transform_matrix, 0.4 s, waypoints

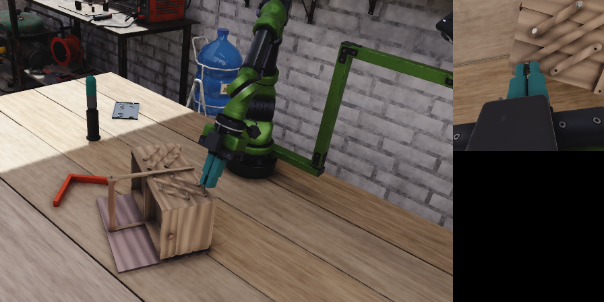R 399 145 188, 35 -2 -94, -1 -100 2, 6. Camera 1016 626 708, -71 -51 -49, -63 77 12
matrix: 0.937 -0.010 0.348 0.399 -0.003 -1.000 -0.019 0.145 0.348 0.017 -0.937 0.188; gripper: 0.006

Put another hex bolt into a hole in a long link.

matrix: 0.937 -0.009 0.348 0.399 -0.003 -1.000 -0.019 0.145 0.348 0.016 -0.937 0.184; gripper: 0.000
